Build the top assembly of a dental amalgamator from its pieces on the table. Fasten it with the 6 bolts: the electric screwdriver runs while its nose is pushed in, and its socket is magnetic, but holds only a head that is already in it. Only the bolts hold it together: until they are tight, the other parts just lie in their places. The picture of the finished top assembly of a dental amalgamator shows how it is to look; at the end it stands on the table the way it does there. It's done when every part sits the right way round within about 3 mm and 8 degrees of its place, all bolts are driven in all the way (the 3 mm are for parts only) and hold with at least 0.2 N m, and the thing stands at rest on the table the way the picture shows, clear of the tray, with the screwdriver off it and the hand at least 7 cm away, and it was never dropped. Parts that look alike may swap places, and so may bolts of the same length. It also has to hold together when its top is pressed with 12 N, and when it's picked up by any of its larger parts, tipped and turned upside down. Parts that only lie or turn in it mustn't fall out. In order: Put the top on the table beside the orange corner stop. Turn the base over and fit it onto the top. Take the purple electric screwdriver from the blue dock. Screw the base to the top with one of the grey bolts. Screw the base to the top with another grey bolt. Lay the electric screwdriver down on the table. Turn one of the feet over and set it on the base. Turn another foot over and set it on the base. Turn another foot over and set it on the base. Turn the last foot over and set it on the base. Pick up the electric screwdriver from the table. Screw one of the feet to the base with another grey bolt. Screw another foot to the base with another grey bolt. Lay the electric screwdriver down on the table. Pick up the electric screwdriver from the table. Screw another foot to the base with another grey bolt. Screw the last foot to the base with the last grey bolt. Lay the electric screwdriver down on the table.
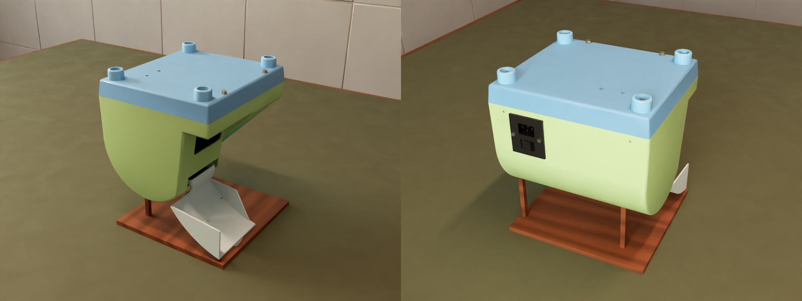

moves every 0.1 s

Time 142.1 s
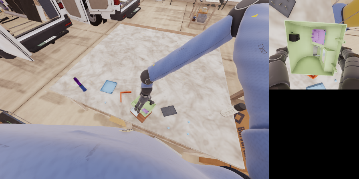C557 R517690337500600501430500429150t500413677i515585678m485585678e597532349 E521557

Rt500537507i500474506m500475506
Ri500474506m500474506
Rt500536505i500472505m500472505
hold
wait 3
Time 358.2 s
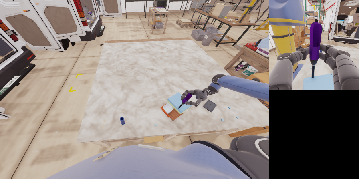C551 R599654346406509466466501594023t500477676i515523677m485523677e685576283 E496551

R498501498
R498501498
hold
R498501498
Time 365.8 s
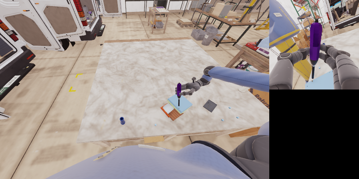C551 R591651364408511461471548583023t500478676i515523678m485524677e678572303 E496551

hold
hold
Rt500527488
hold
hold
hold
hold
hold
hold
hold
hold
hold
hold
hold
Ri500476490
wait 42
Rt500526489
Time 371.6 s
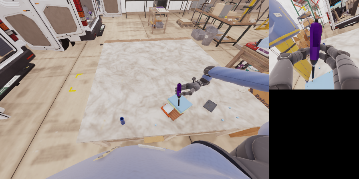C551 R591651364408511461471548583023t500477676i515523678m485524677e678572303 E496551

Rm500476490
hold
hold
Rt500527488
hold
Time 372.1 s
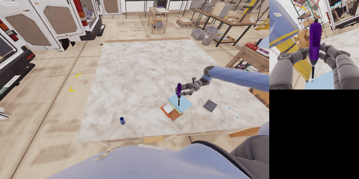C551 R591651364408511461471548583023t500477676i515523677m485523677e678572303 E496551

R498496498
R498493498501500500500e498492505
R500489498505500500500
R502487497509500500500e504482497
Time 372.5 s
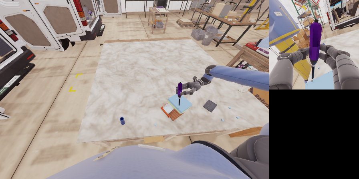C551 R592649364409513462471544585023t500477676i515523677m485523677e679570301 E496551

R507486497514499500500
R511484499519498500500e506477493
R516487499523498500500
R521487500528497500500
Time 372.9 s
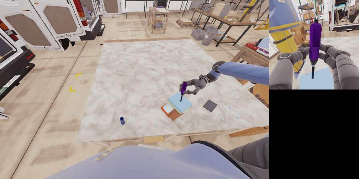C551 R598644364409524465468518593023t500477676i515523677m485523677e682561295 E496551

R525490500529495500500
R527493501530494499500
R529496502529493499500e503486492
R531498502529492498500
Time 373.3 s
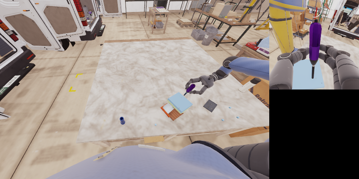C551 R610642365412538470461479590023t500477676i515522677m485523677e685553288 E496551

R536498502531491497500
R538499501530490497500e503489492
R538505500528489496500
R540507502527489495500i500477491
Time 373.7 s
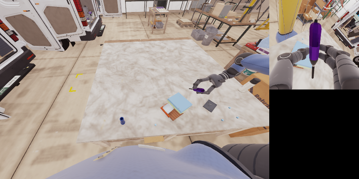C551 R627645366418554479447446565023t500477676i515522677m485523677e688551281 E496551

R542510502526488494500m500477491
R545509502526487494500
R546511502526486493500
R547514502525485492500e501497498
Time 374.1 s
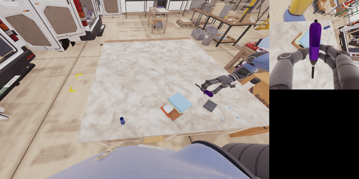C551 R647651368427567488433432529023t500477676i515522677m485523677e689551275 E496551

R546515503524484491500
R546516504524483490500t500528488
R548517502523483489500
R550518501522483489500
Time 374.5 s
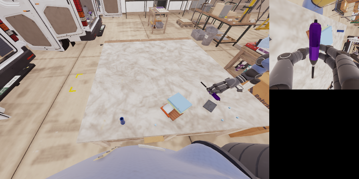C551 R669659369439579496422439488023t500476677i515522677m485523677e690552272 E496551

R549519501521482488500
R547519502520482487500m500478491
R547520503519481486500
R547520503518481486500
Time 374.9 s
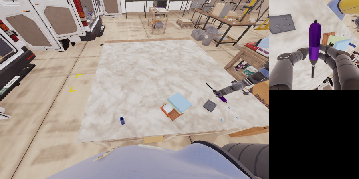C551 R689669371453588505422461451023t500476677i515522677m485522677e690553269 E496551

R546522504516480485500
R547524504516479484500
R546525504515479483500
R545526501513479483500
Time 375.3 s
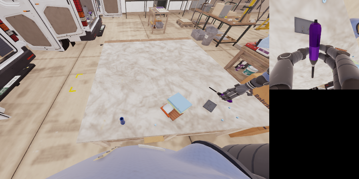C551 R707679373468594512434487426023t500476677i515522677m485523677e690554269 E496551

R543526501512478482500
R540527502511478481500
R536527502510478480500t500529487e498502507
R533526502508478480500
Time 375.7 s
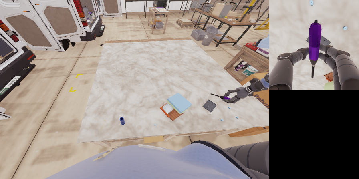C551 R727694375489597520466515407023t500477677i515522677m485523677e690557269 E496551

R532530502507477479500
R529531501506478479500
R523526502504480480500
R518526500503482482500e496507516
